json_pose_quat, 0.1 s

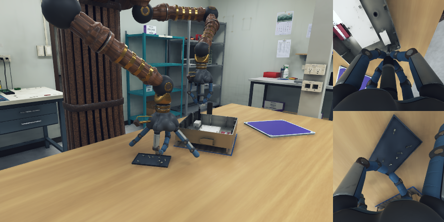R 599 -87 793, 0 0 -100, -40 91 0, 10, tips 0 -15 163, 145 0 159, 0 15 163, -146 0 157. L 475 335 936, 0 1 -100, -71 -71 -1, 22, tips 0 20 178, 20 -1 177, -3 -22 177, -22 2 177. Base. Camera 1220 -706 1198, -67 70 -25, 72 70 1
{"right": {"position": [0.599, -0.087, 0.793], "rotation": [0.001, 0.207, -0.978, -0.001], "gripper": 0.010, "thumb": [0.000, -0.015, 0.163], "index": [0.145, 0.000, 0.159], "middle": [0.000, 0.015, 0.163], "ring": [-0.146, 0.000, 0.157]}, "left": {"position": [0.475, 0.335, 0.936], "rotation": [0.005, -0.924, 0.383, 0.001], "gripper": 0.022, "thumb": [0.000, 0.020, 0.178], "index": [0.020, -0.001, 0.177], "middle": [-0.003, -0.022, 0.177], "ring": [-0.022, 0.002, 0.177]}, "base": [0.000, 0.000, 0.000]}

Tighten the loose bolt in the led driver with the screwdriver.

{"right": {"index": [0.146, 0.000, 0.158], "ring": [-0.146, 0.000, 0.158]}, "left": {"position": [0.475, 0.335, 0.937], "gripper": 0.007, "thumb": [0.000, -0.004, 0.162], "index": [-0.013, -0.001, 0.153], "middle": [-0.001, 0.011, 0.154], "ring": [0.012, 0.002, 0.154]}}
